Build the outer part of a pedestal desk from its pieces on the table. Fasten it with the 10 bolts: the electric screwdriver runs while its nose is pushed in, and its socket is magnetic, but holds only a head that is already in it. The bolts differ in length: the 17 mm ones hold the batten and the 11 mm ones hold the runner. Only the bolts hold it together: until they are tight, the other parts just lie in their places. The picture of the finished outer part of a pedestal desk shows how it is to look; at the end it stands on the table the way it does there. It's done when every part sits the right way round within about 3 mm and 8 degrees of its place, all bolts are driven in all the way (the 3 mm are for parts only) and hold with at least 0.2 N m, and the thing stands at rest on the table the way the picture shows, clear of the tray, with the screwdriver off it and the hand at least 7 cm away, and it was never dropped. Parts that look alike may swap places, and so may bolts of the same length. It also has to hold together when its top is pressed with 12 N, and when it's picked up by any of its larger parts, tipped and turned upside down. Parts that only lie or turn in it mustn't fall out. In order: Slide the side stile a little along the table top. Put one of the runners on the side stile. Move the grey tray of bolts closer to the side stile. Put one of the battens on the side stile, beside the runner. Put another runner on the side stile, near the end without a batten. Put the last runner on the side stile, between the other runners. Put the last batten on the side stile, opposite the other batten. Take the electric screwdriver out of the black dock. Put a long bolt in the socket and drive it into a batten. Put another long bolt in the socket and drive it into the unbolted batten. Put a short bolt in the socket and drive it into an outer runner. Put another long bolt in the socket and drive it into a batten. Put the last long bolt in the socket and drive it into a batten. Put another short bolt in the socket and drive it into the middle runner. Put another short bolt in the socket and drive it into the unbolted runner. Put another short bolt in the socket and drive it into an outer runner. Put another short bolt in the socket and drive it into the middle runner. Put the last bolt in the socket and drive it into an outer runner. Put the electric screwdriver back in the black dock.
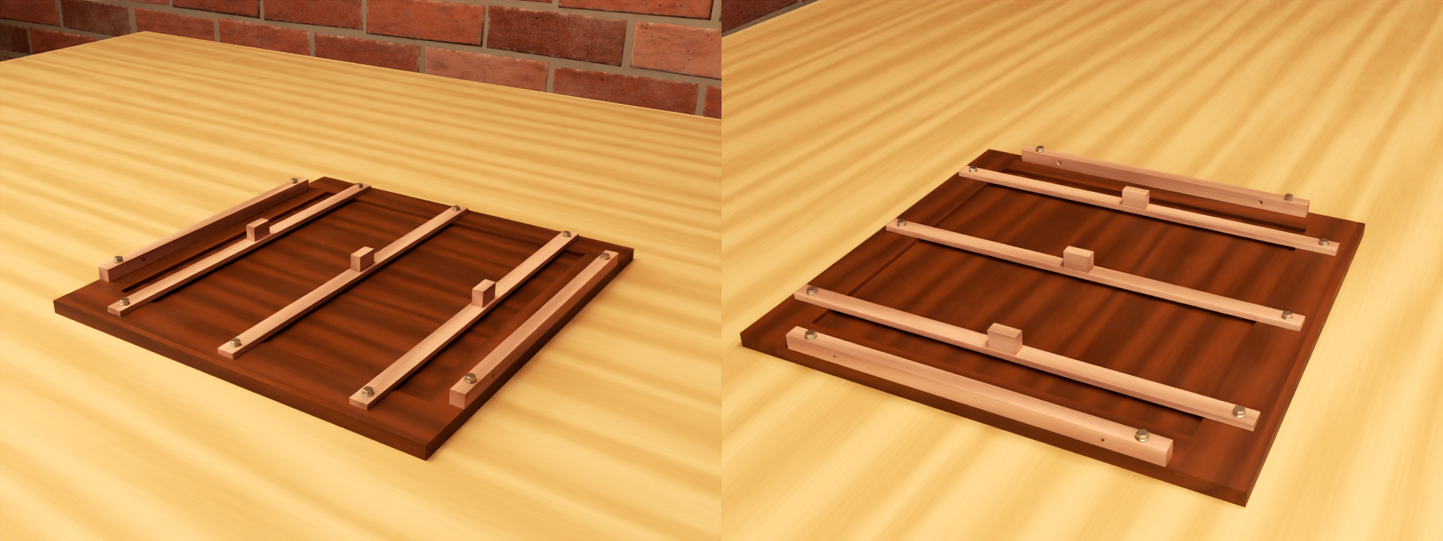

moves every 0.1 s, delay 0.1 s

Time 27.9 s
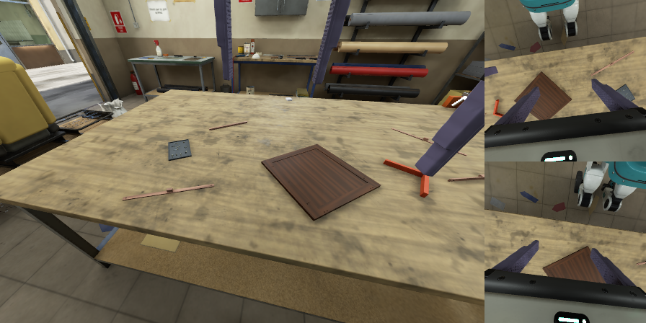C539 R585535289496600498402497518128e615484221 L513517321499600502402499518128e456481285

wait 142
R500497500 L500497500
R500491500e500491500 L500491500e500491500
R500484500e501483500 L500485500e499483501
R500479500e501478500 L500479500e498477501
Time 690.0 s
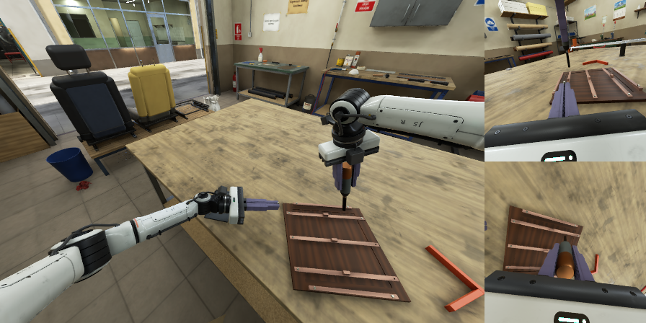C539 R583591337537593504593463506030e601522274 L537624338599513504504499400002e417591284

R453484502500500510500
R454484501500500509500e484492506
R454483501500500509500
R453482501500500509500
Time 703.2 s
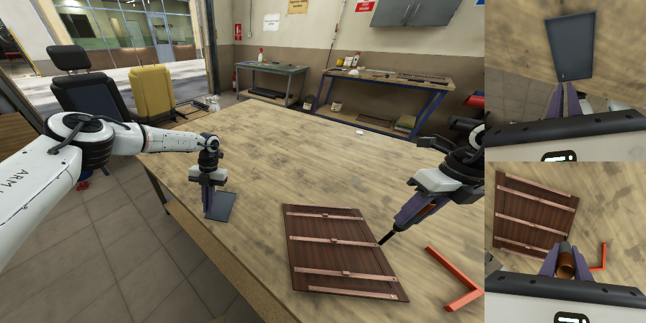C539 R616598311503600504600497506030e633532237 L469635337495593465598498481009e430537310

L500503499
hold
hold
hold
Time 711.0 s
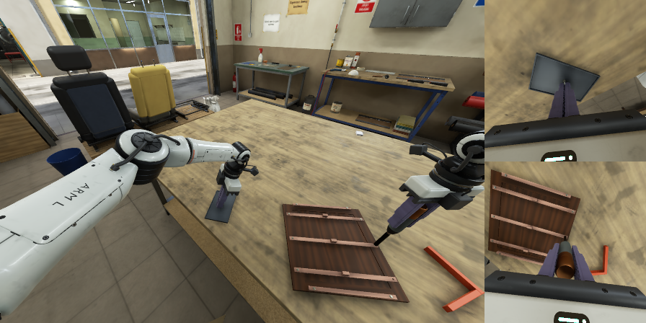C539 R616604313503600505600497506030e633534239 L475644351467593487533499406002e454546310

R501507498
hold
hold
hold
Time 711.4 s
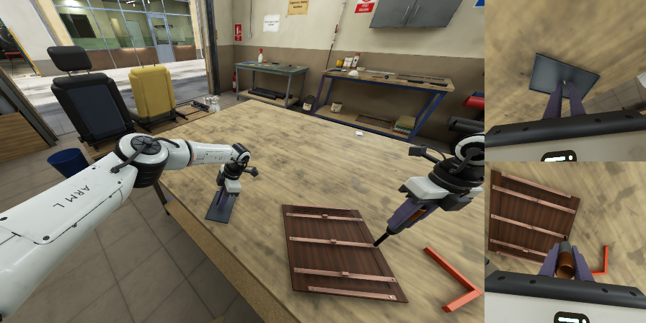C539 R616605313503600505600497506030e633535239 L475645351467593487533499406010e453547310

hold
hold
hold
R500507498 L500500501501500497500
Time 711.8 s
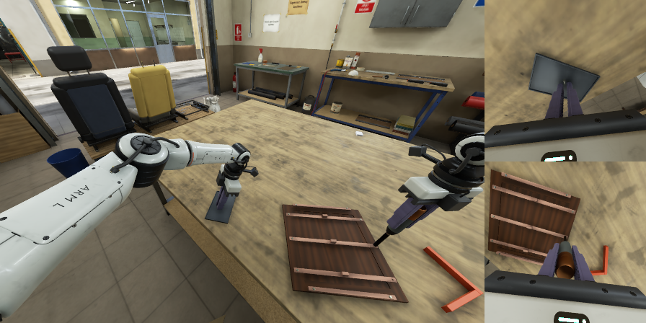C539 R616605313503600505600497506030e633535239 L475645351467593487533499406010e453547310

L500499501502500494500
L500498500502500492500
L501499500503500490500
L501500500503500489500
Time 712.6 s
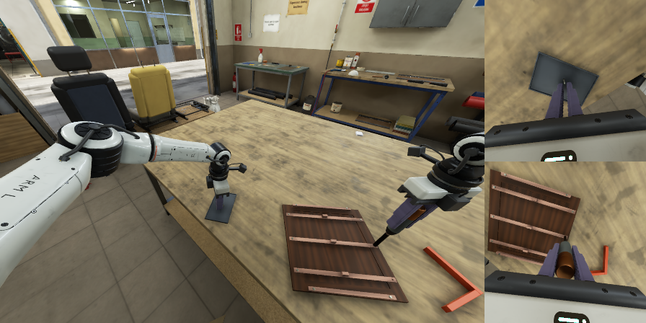C539 R616605313503600504600497506030e633535239 L476645351493600496532499405009e432542311

L501502501501500495500
L500502501
L500502500500500499503
R500507498 L500502500500500500503
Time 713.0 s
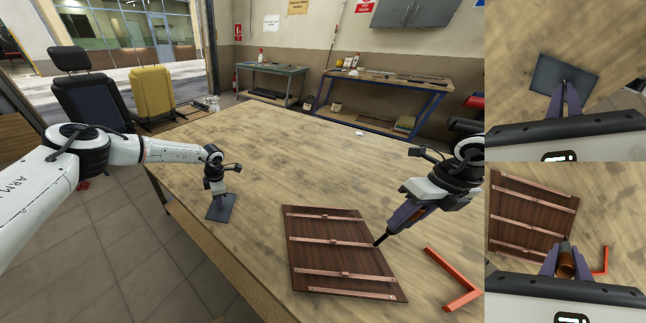C539 R616605313503600505600497506030e633535239 L476646351499600498532498405009e427542310

L500501500500500500503
L501500500500500500503
L501500501500500500503
L500500501500500500503
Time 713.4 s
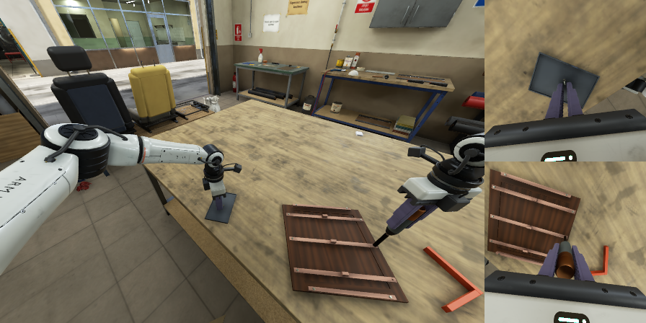C539 R616605313503600505600497506030e633535239 L476646351499600498532498405009e426542310

L500501500500500500503
L500501500500500500495
hold
hold
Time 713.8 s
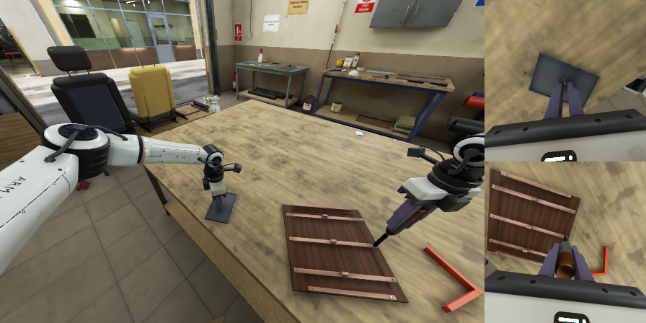C539 R616606313503600505600497507030e633535239 L476647351499600498532498405012e426542310

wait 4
R501507498
L501500500
hold
hold
hold
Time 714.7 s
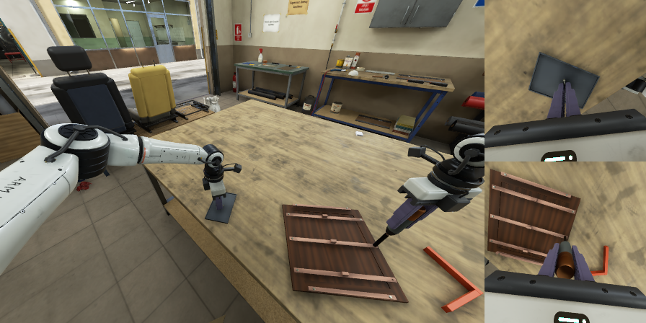C539 R616606313503600505600497506030e633535239 L476646351499600498532498405005e426542310

hold
R500508498
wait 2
L502501501
L503501501
L504501501
hold
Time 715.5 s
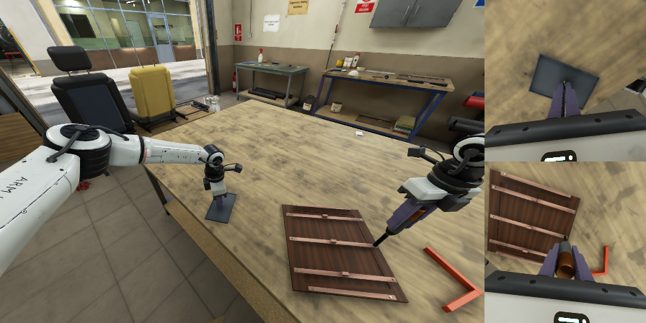C539 R616606313503600505600497506030e633535239 L477647351499600498532498405005e427542310

L502501501
hold
hold
hold
hold
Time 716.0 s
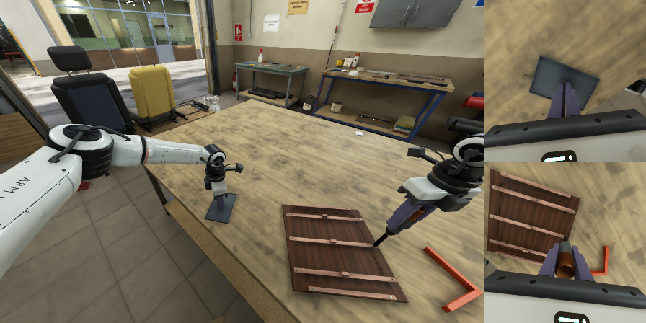C539 R616606313503600505600497506030e633535239 L477647352499600498532498405005e428542310

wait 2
L500501500500500500495
R500506498
R500503499500500500500
R500500499
R500498500
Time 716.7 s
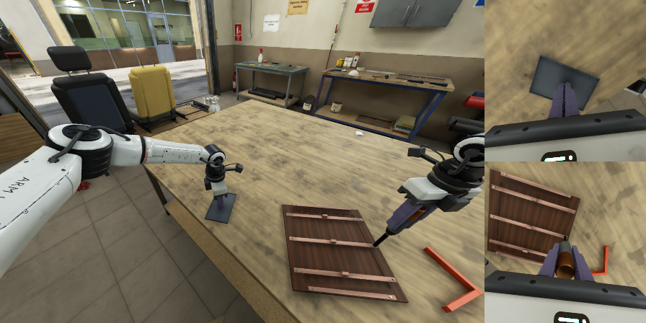C539 R616605312503600505600497506030e633535238 L477647352499600498532498405002e427542310

R497499501499500498500
R493500503498500494500
R489500504497500491500
R487501505496500489500
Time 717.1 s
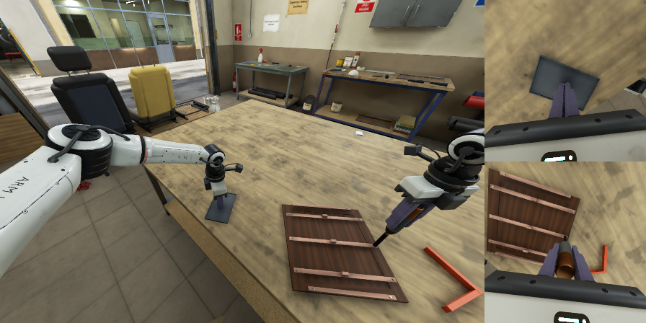C539 R614604313507600503600492506030e632534241 L477647352499600498532498405002e427542310

R485502505496500488500
R485502505496500488500
R485503505496500488500
R486504505496500488500
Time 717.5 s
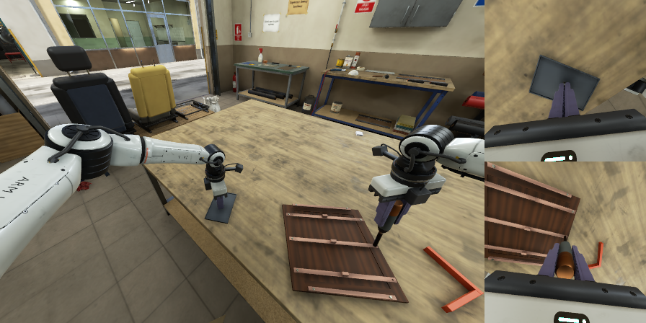C539 R607605315526596497596474507030e625533252 L477647351499600498532498405002e427542310

R487505504496500489500 L502497500
R490504503497500491500 L505491499
R493501502498500494500 L512487496500501496500
R496498501499500497500 L520487494500502488500
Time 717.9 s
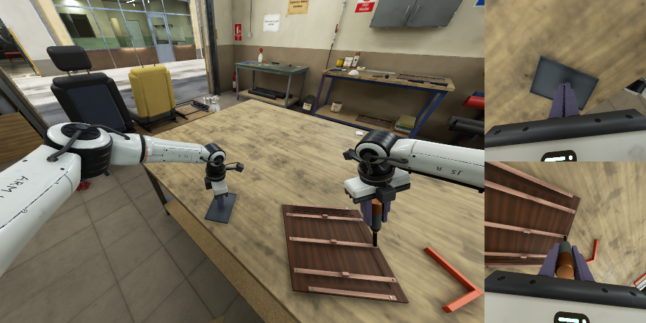C539 R601607317543590491590458509030e616533264 L478645351499600498532498405002e427541309

R498494501 L525489493501503480500
R499489501500500499500 L528492492502504475500
R497486501 L531492492503505471500
R495485501 L534492491504505470500
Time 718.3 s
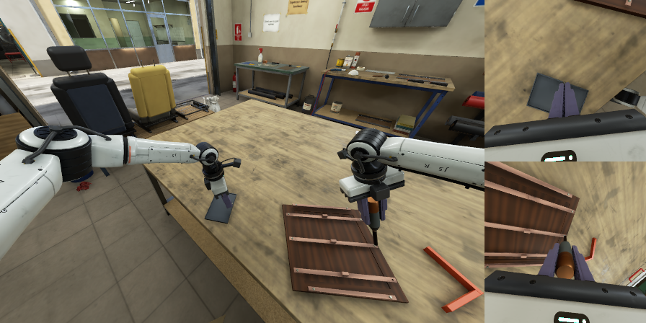C539 R600605318546588490589455510030e614532266 L489641348526597499526492404002e417543307

R486483505500500502500 L536492491504504471500
R474481509501500505500 L536491490504504471500
R464480513502500507500 L535491489505504471500
R458482514503500508500e484491511 L534491490506503471500
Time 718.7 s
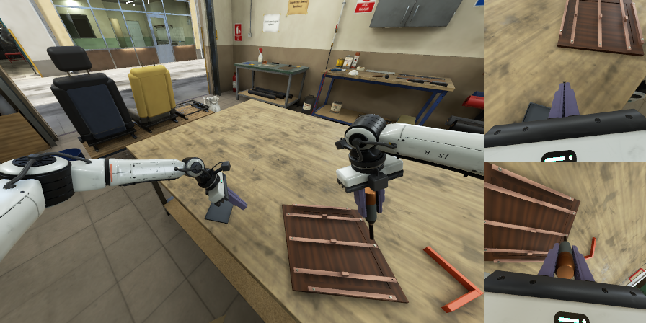C539 R595599319543590491590457509030e612529268 L504637345560580501516489402002e406555300

R455484514503500509500 L534490490506503471500
R454484514503500509500 L534488489506502470500
R454484515503500509500 L533488490506501471500
R455484515503500509500 L531489491506501472500
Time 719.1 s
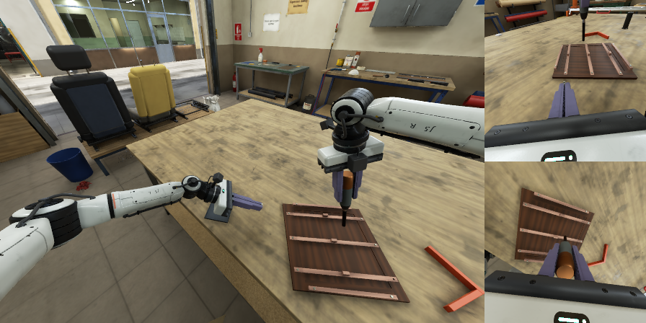C539 R574589326530595495595471508030e604525273 L523630340591541503506493400002e406577290

R455484516503500509500 L525492494505500480500
R454484515503500509500 L517495496503500491500e516513494
R454484514503499509500 L512496498501500498500
R455484515503499509500 L508498500
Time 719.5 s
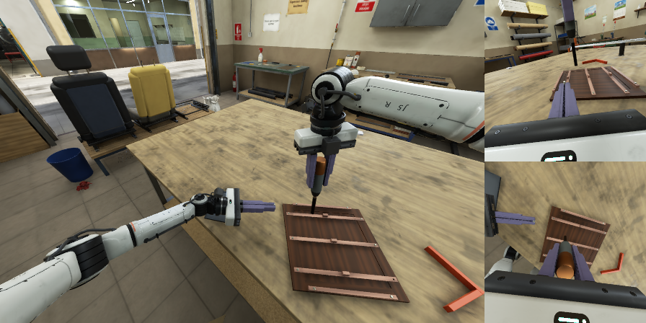C539 R554582332516599499598484507030e594523278 L535626337599513504504499400002e416593282

R460487514503500508500 L505499500
R466492511503500507500
R478498507
R492504503501500502500
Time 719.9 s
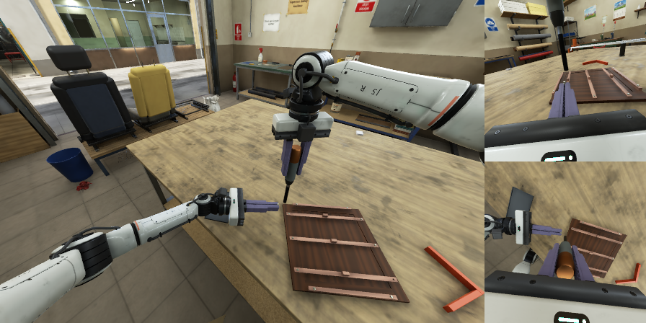C539 R537577338504600503600496507030e585523282 L537626338599513504504499400002e418593283

R499505500
L501500500
hold
hold
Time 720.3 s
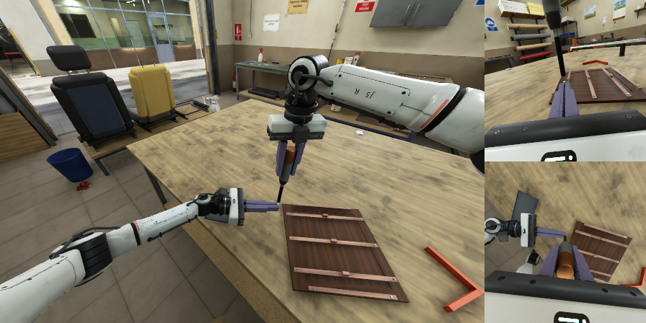C539 R535579339502600504600497507030e584524283 L537626338599513504504499400002e418593283

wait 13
L499498499
L498497499
L499496499
L500494499
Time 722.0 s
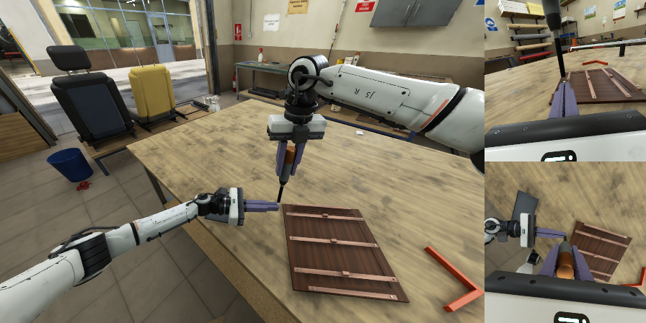C539 R535579339502600504600497507030e584524283 L537625337599513504504499400002e417592283

L500494500
L500495500
L500495500
L500496500
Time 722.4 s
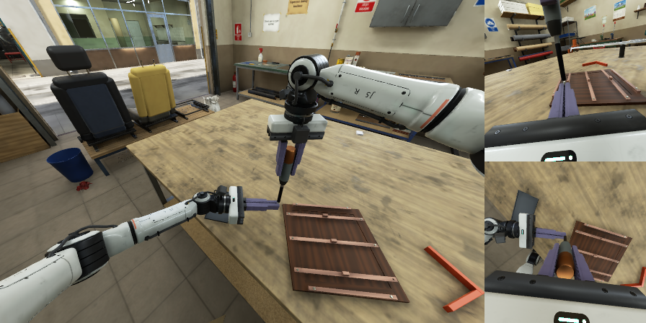C539 R535579339502600504600497507030e584524283 L537623337599513504504499400002e416591283

L500496500
L500497500
L500496500
L500496499
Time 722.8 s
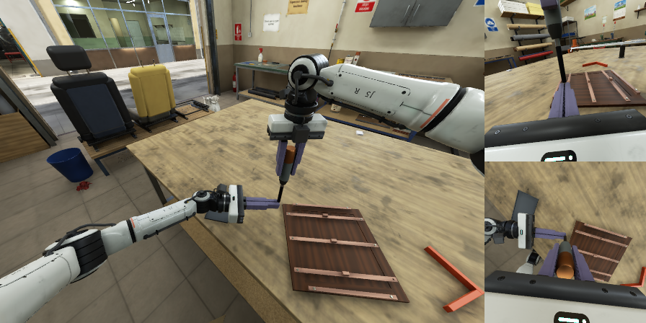C539 R535578339502600504600497507030e584523283 L537621337599513504504499400002e415591284

L500495500
L500495500
hold
L501496500
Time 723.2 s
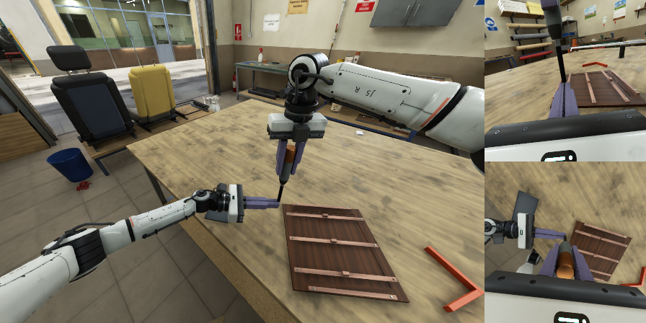C539 R535578339502600503600498507030e584523283 L537621337599514504504499400002e415590284

L501496500500500497500
L501496500500500495500
L501496500501500493500
L501497500501500494500
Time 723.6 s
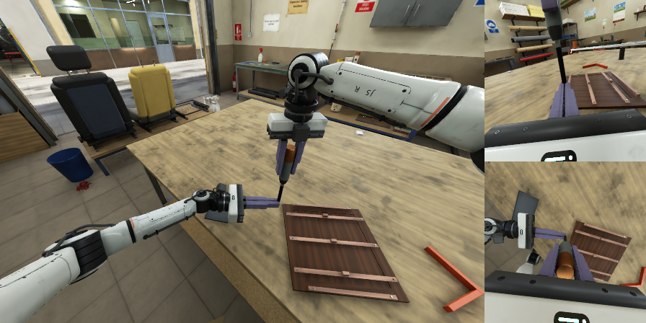C539 R534578339503600503600497507030e584523283 L537620337599511504504499400002e415591283

L501499500500500496500
L501501500500500497500
L501502499
L500502499
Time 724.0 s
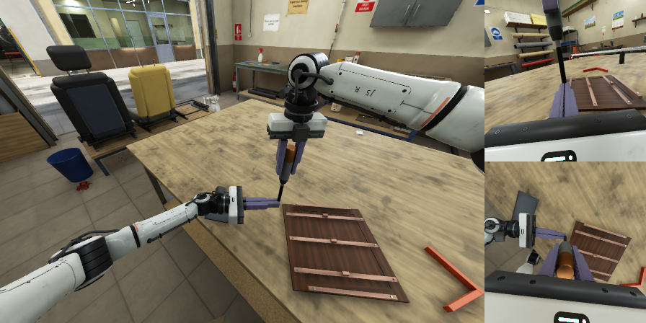C539 R535578339503600504600497507030e584523283 L537620337600505504504499400001e418594282

L500502500
hold
hold
hold
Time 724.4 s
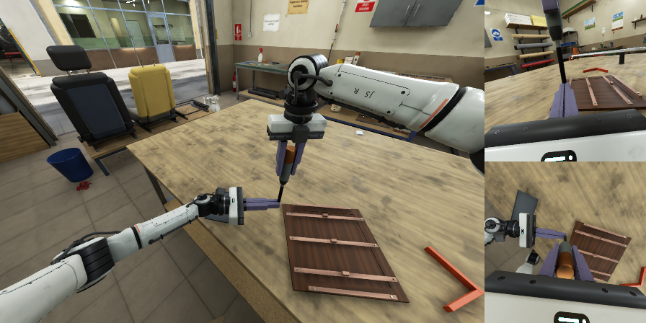C539 R535579339503600504600497507030e584523283 L538621337600504504504499400001e419595281

hold
hold
hold
hold
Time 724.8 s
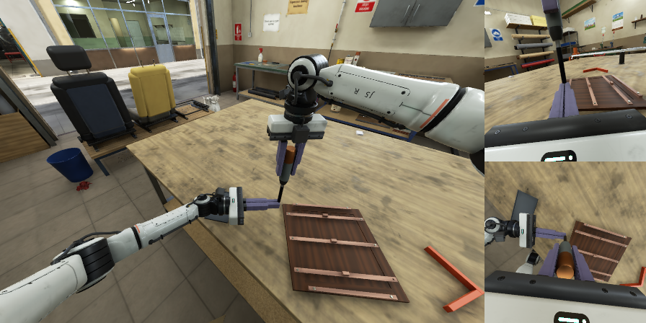C539 R535579339503600504600497507030e584523283 L538621337600504504504499400001e419595281

hold
hold
hold
hold
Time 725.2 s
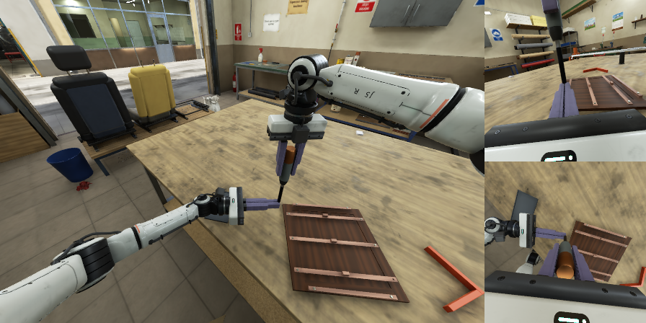C539 R535579339503600504600497507030e584523283 L537621337600504504504499400001e419595281

hold
hold
hold
hold
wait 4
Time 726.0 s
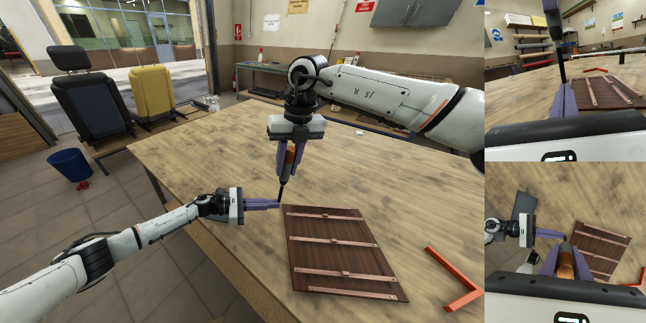C539 R535579339503600504600497507030e584523283 L537621337600504504504499400001e419595281

hold
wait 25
L500500500500500500514
L500500500500500500508
hold
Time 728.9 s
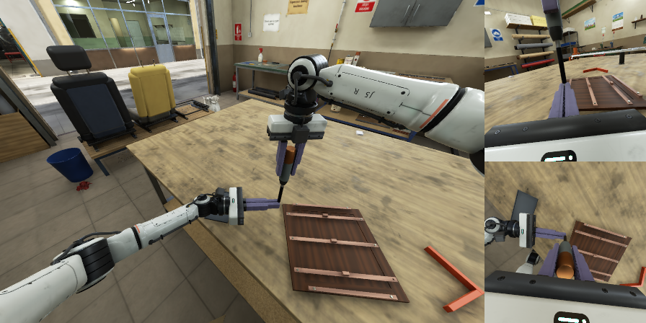C539 R535579339503600504600497507030e584523283 L537621337600504504504499400002e419595281

hold
hold
L495501499
L488503499
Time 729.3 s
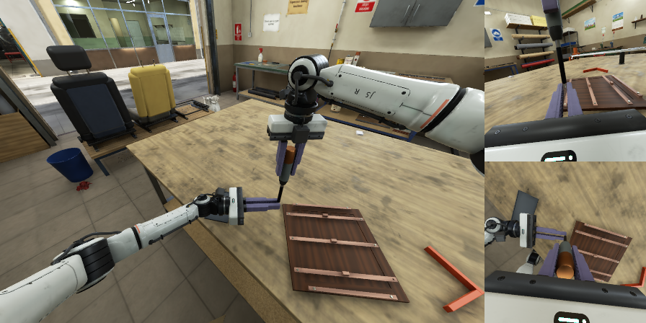C539 R535579339502600504600497507030e584524283 L537621337600504504504499400009e419595281

L483503499
L482503499
R508500495 L480495499
R518502489 L476483499
